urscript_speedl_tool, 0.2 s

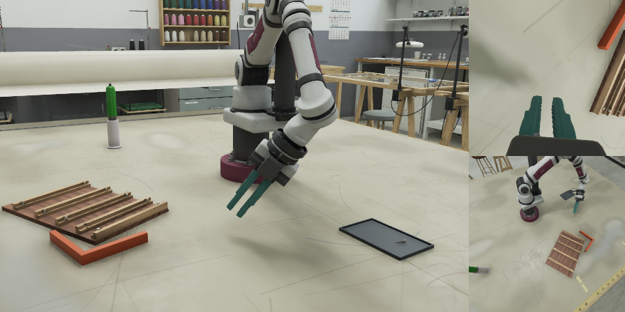R 8 318 800, -56 81 17, -79 -58 20, 12. Camera 379, 0 26 97, 100 0 0

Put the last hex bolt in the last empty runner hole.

speedl(in_tool([-0.047, -0.191, -0.133, 0.12, 0.13, 0.95]), a=5)
rq_move(217)
